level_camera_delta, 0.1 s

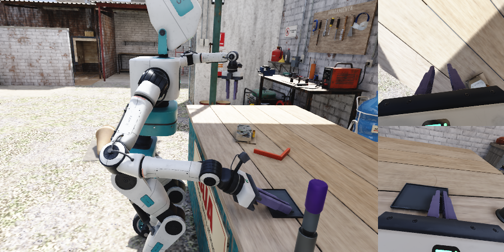R 306 459 637, 90 43 0, 0 0 -100, 8. L 287 313 1594, 5 100 2, 82 -3 -57, 39. Base. Camera 479, 1 31 95, 100 -3 0

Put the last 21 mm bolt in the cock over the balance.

R500490500500500500492 L500500500 B500500500
